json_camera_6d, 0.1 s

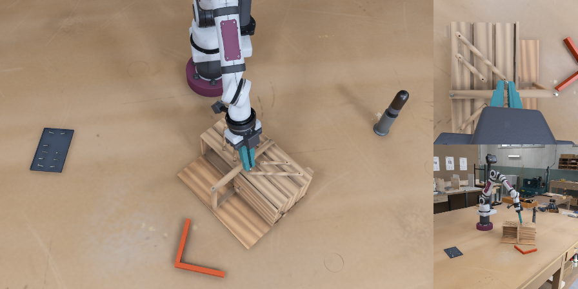R 82 50 1035, 17 67 72, -79 53 -30, 6. Camera 1090, -1 -49 -87
{"arm": {"position": [0.082, 0.050, 1.035], "rotation": [0.584, 0.525, -0.619, -0.795, 0.526, -0.303], "gripper": 0.006}}

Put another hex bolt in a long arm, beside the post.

{"arm": {"position": [0.084, 0.052, 1.041], "rotation": [0.579, 0.522, -0.627, -0.795, 0.530, -0.293], "gripper": 0.004}}
